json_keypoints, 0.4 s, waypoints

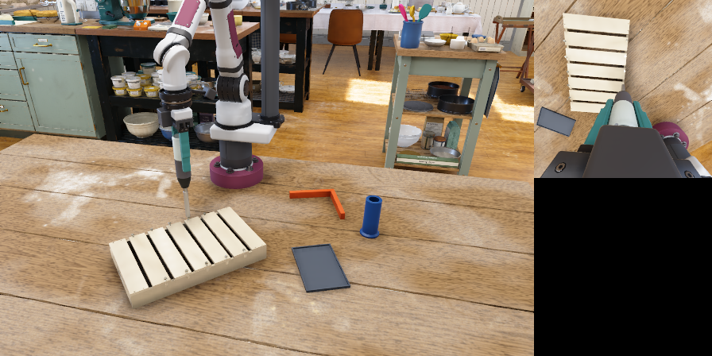R 323 -26 959, 0 -1 -100, -73 -69 0, 35. Camera 1113 360 1376, -86 -20 -47, -23 97 0
{"arm": {"points": [322.8, -25.1, 1079.5, 342.6, -6.9, 959.4, 302.8, -44.6, 959.6]}}

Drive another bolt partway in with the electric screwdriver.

{"arm": {"points": [323.2, -26.0, 1078.5, 330.9, -19.3, 958.5, 315.6, -33.8, 958.5]}}
